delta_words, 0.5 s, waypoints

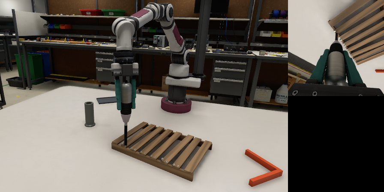R -51 244 646, 6 98 -19, 95 0 32, 36. Camera 428, 1 31 95, 100 -3 0

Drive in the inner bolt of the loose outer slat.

R up 4 tipaway 0 close 10
